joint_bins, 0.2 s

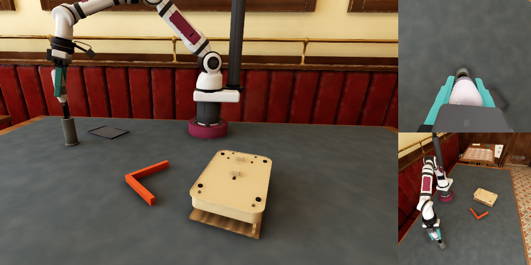R joints 70 38 74 -17 62 -17, 183 -509 193, 9 -23 -97, -94 -34 -1, 33. Camera 898 12 334, -93 -5 -35, -6 100 1

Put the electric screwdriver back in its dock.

128 135 138 134 107 134 0
